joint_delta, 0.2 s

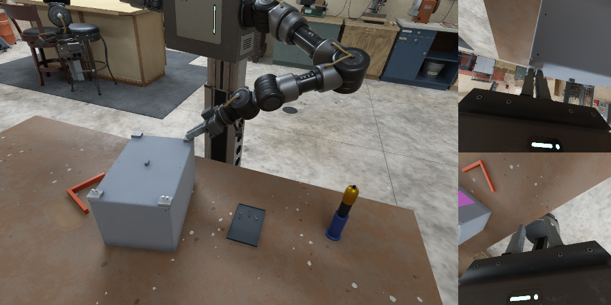R joints 108 59 -110 119 -68 6 -17, 469 -332 284, 11 21 -97, -19 -96 -23, 39. L joints 59 65 -85 121 -24 -4 -115, 470 206 213, 35 -73 -59, 90 43 0, 6. Torso joints 810. Base. Camera 1058 660 678, -72 -38 -58, -50 87 5

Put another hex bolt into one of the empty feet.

L500500500500500500500515 B500500500
